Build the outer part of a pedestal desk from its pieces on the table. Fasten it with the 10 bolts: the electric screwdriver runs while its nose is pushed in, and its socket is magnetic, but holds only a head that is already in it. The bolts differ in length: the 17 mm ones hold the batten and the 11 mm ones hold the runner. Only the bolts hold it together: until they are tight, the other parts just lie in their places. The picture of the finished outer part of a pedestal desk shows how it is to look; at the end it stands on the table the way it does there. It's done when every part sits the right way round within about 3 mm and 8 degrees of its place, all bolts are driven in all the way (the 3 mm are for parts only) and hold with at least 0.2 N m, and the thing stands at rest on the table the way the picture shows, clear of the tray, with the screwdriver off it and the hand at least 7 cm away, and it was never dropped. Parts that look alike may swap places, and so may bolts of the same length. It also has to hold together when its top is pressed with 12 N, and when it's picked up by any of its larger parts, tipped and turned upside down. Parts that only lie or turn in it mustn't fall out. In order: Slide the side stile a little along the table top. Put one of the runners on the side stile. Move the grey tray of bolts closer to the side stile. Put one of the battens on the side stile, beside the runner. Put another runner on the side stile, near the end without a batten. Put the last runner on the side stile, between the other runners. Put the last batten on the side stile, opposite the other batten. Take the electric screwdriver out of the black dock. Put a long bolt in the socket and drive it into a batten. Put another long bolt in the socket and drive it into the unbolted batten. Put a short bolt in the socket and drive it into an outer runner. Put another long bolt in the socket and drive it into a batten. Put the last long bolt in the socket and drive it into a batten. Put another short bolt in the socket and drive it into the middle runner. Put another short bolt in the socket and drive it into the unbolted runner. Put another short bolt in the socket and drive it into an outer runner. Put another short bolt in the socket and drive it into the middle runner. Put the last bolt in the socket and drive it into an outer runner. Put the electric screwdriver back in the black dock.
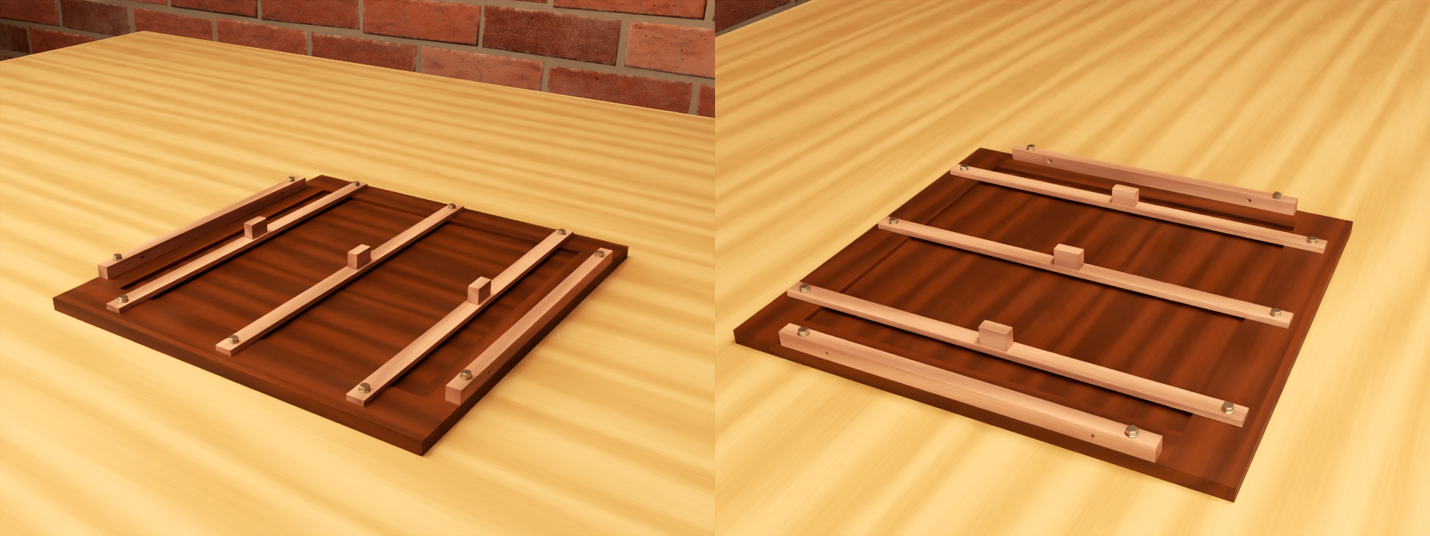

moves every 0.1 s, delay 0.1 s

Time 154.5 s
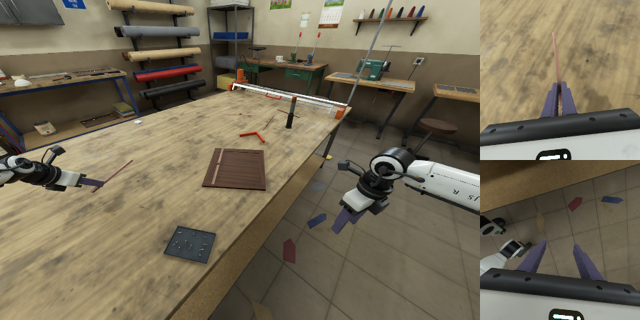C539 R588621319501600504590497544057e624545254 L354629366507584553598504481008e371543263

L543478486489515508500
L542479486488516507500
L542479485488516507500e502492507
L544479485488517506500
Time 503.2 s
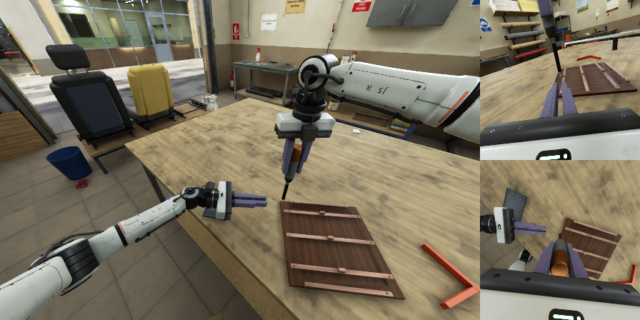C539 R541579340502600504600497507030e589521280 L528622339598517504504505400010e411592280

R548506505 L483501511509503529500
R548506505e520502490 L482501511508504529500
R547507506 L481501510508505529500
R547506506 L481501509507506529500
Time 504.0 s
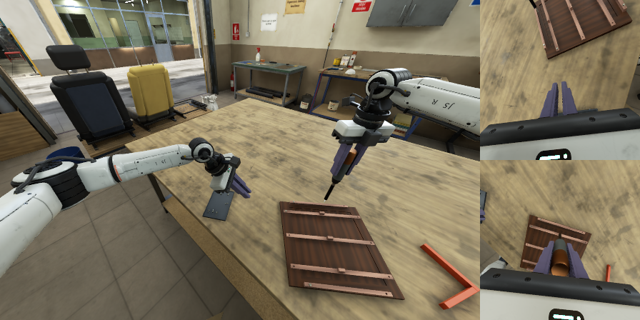C539 R586586345502600503600498506030e606526272 L508625349547588508474523406010e413557303

R546506506 L474501515506512526500
R538507505 L468503521508516523500
R526509504 L463506526510519521500
R513509503 L463512526510520520500
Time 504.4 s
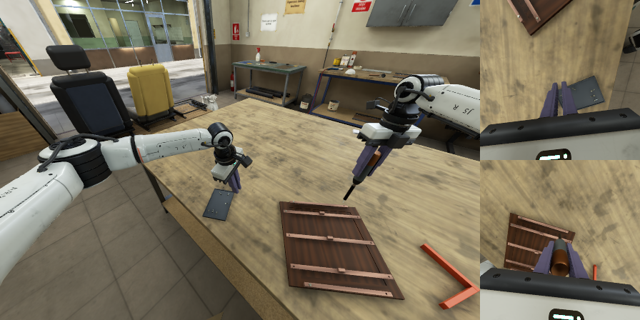C539 R606590347502600503600498506030e607529272 L495625357511599512449516416010e424548308

R504509501 L465517525508520520500
R501508500 L469519523507519520500
R500506500 L474519520505517518500
L485519511503511511500
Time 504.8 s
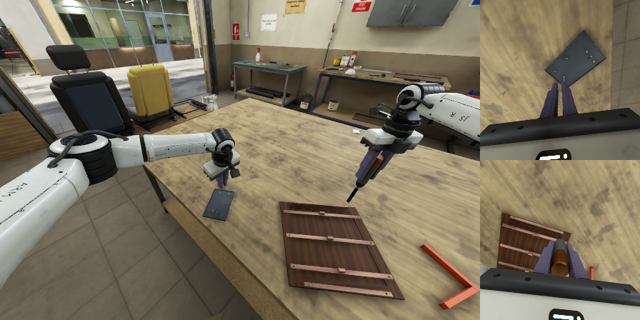C539 R610594348502600504600497506030e607531272 L481630368489597523425507434010e428547309

L495518503
L500511500501500501500
R500499500
hold
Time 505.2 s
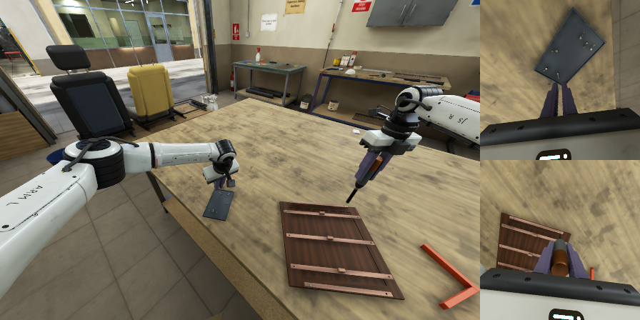C539 R610595348502600504600497506030e607532272 L475638372479593529416498445010e431550309

hold
hold
hold
hold
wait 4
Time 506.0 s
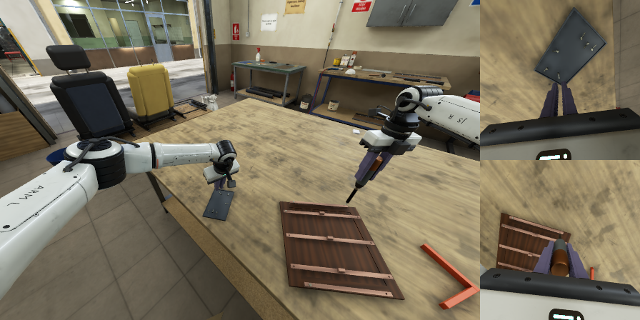C539 R610595348502600504600497506030e607532272 L475638372479593529417499445010e431550309

hold
hold
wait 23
R500500500
R500502501
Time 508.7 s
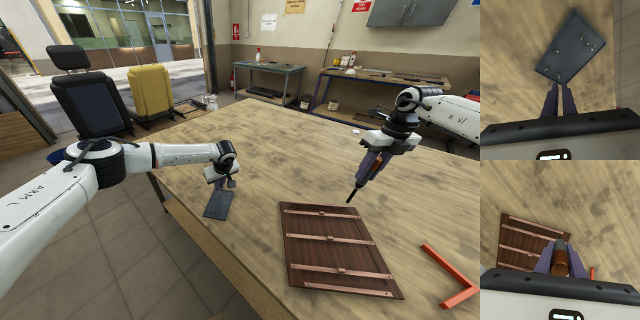C539 R610595348502600504600497506030e607532272 L475638372479593529417499445010e431550309

R500503502
R500502502
R500502501 L499501499502500501500
R500502500 L499503498505500503500
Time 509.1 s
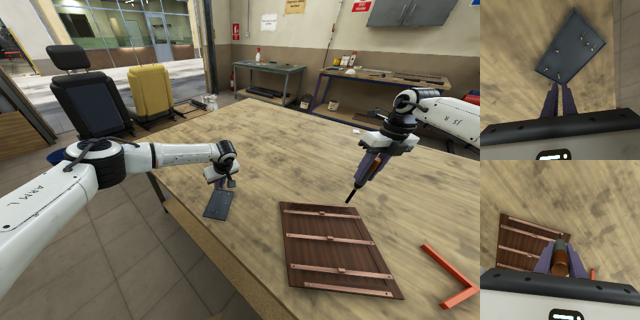C539 R610596349502600504600497506030e606532273 L475638372479593529417499445010e431550309

R500501500 L499506498508500505500
R500501500 L501508497510500507500
R499501500 L502508498508500505500
R500501500 L502507499504500502500
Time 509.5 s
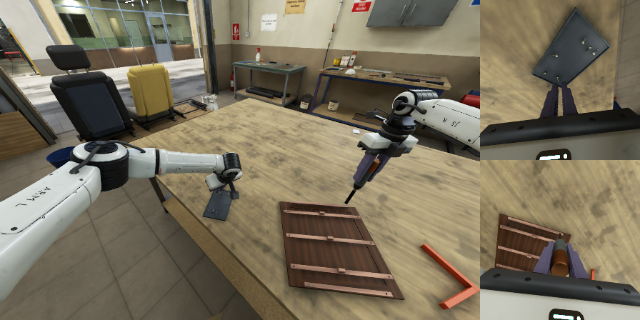C539 R610598349502600504600497506030e605533273 L475640371472587541417499445010e433551309

R500502500 L500505500
R500503500 L500504500
R500504500 L501503500
R500505499 L501503500
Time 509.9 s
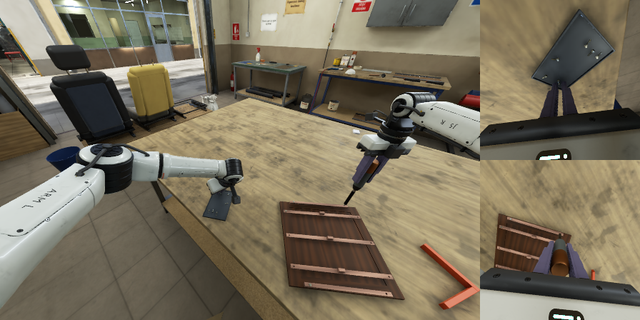C539 R610599349502600504600497506030e605534273 L475643371471586542417499445010e434553309

R500503499
R500501500
hold
L500501500500500500490
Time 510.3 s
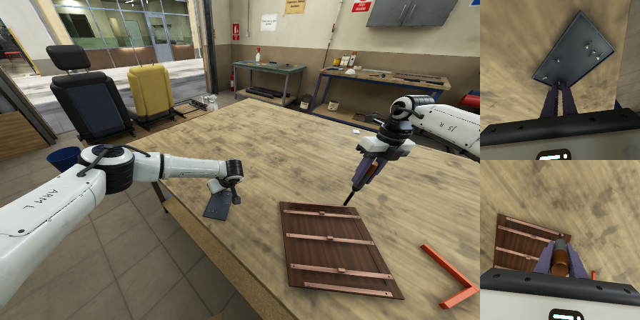C539 R610600349502600504600498506030e606534273 L476643371471586542417499445010e435553309

hold
hold
hold
hold
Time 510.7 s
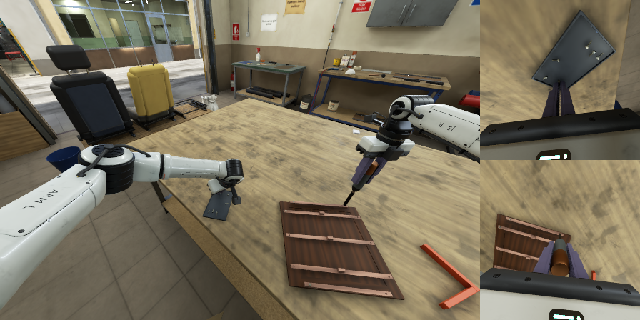C539 R610600349502600504600497506030e606534273 L476643371471586542417499445002e435553309

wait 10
L500499497
R500503499 L500492488e494491501
R500505498 L500486480
R500507498 L501492473
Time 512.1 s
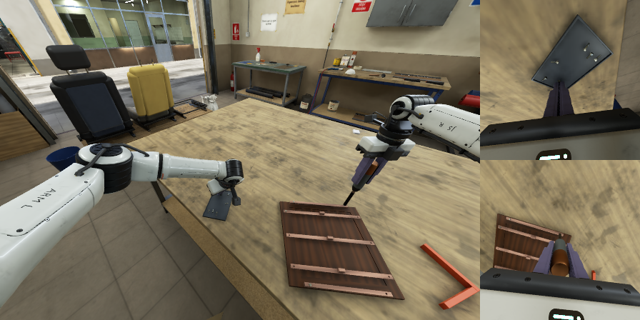C539 R610601349502600504600497506030e606534273 L476641369471586543417499445002e434552309

R500507498 L501502472
R499507499 L500508484
L500510496
R500507499 L501508500499499500500
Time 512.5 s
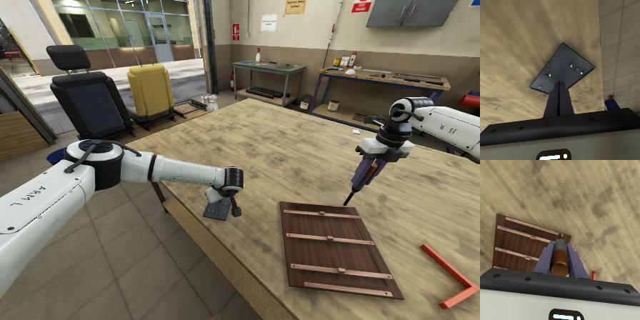C539 R610601349503600505600497506030e607535273 L476640359471586543417499445002e430551309

R501507498 L501504500500499500515
L501502501500500500508
hold
R501507499
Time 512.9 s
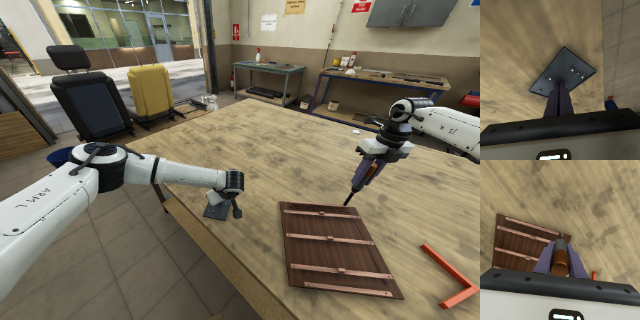C539 R610602349503600505600497506030e607535273 L476643359471586542417499444002e432552309

hold
R501507499 L500501500
R501507500 L500500500499500500500
R500507500 L500499500496500497500
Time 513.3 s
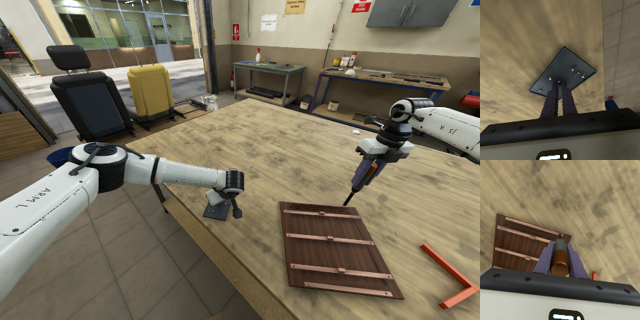C539 R610602349502600505600498506030e607535273 L477643359471586542417499444009e432552309

R500507499 L500499501492500495500
R500507498 L500499502488500493500
L501499501486500491500
L501500501486500491500
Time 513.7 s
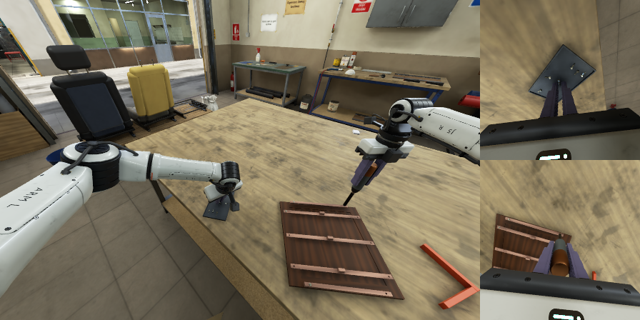C539 R610602349502600505600497506030e607535273 L476643359477592532417498444009e428551309

L500502500486500491500
L500503500486500491500
R501507498 L500503500487500492500
L501504500490500494500
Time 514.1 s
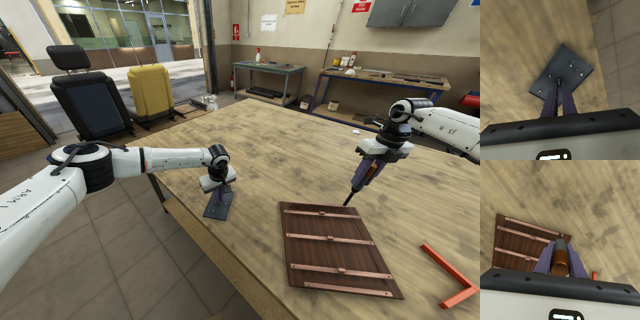C539 R610602349502600505600497506030e607535273 L477644358491599511417498445009e425552308

R500507499 L501504500494500496500
R500507499 L501502500497500498500
L500501501499500499503
L500501501500500500503
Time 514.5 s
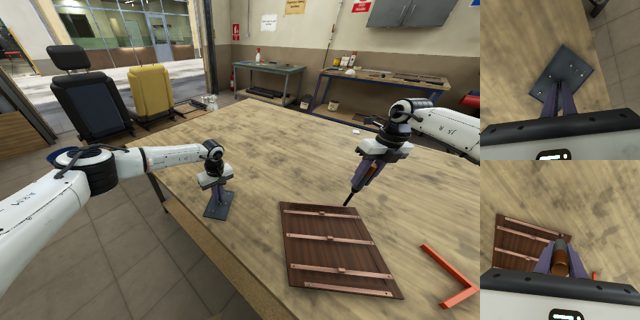C539 R610602349503600505600497506030e607535273 L477645358497600500417498445009e426554308

L500501501500500500503
L500501500500500500495
L500500500
hold
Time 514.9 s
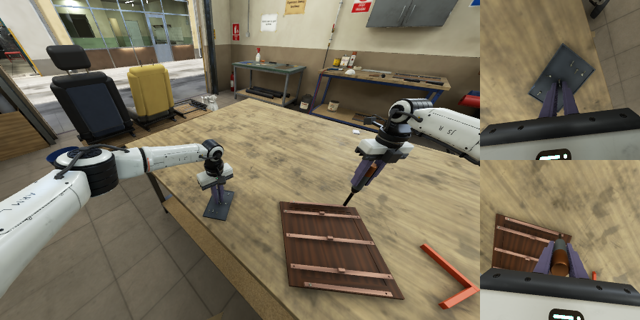C539 R610602349503600505600497506030e607535273 L477646358498600500417498445012e426554308

hold
hold
R500507499
hold
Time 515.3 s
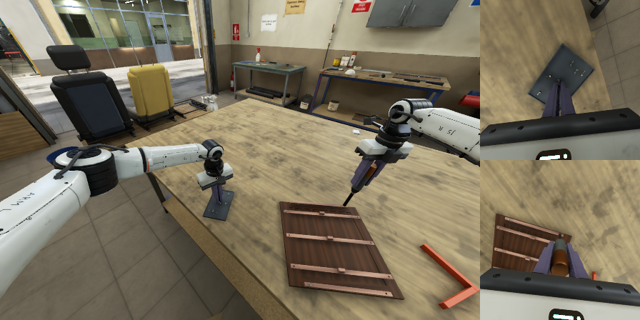C539 R610602349503600505600497506030e607535273 L477645358498600500417498445005e426554308

hold
hold
hold
hold
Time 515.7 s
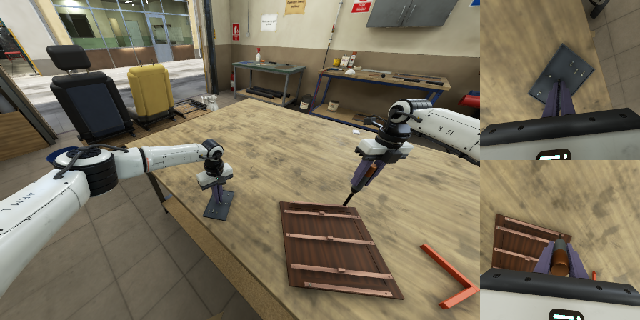C539 R610603349503600505600497506030e607535273 L477645358498600500417498445005e426554308

hold
hold
hold
hold
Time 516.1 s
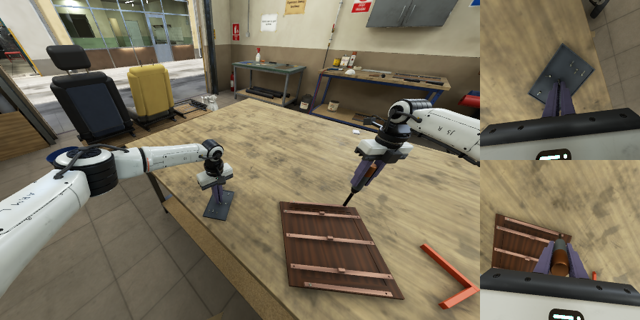C539 R610603349503600505600497506030e607535273 L477645358498600500417498445005e426554308

R500507498 L501501500
L501501499
L501501498
L501500498
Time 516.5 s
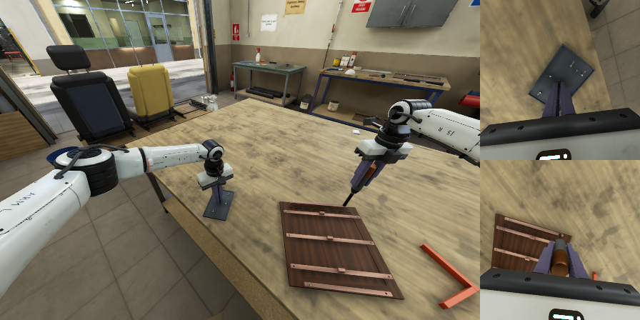C539 R610603349503600505600497506030e607535273 L477646358498600500417498445005e426554308

R501507499 L502500498
L501501499
L501502500500500500495
hold
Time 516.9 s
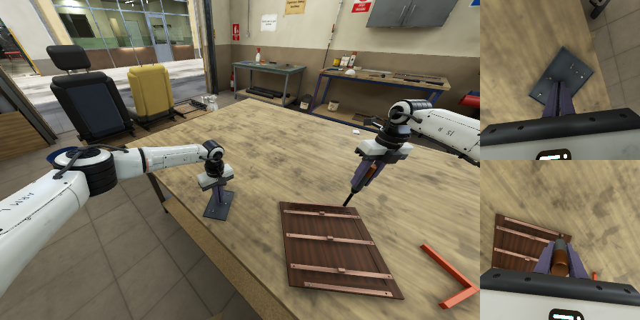C539 R610603349502600505600497506030e607536273 L478646357498600500417498445005e426554308

R500507498
hold
hold
hold
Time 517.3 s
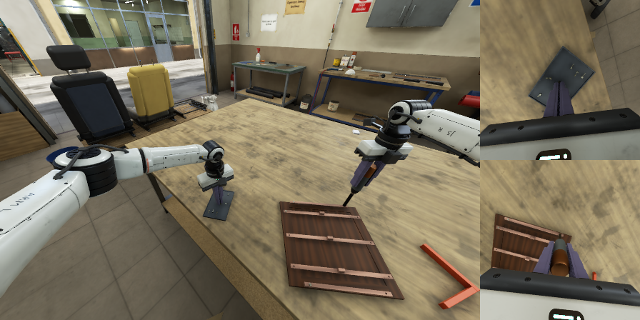C539 R610603349503600505600497506030e607536273 L478646357498600500417499445002e426554308

hold
hold
hold
hold
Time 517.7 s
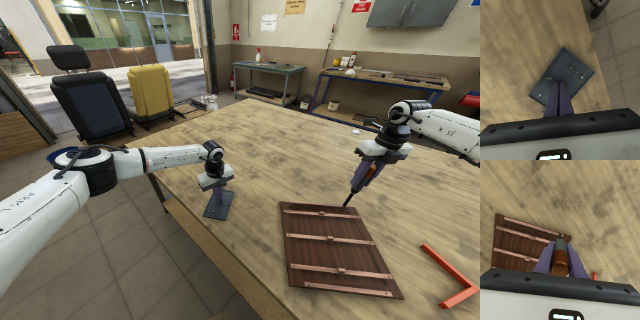C539 R610603349503600505600497506030e607536273 L478646357498600500417498445002e426554308

hold
hold
hold
hold
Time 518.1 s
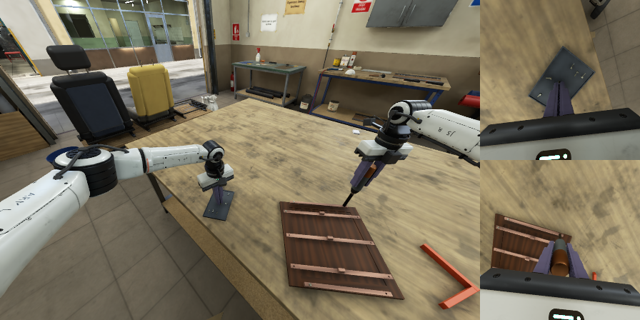C539 R610603349503600505600497506030e607536273 L478646357498600500417499445002e426554308

L501499500
R501507498 L504492499
L508487498500499498500
L515488495500494492500
R501508498 L521490493499489485500
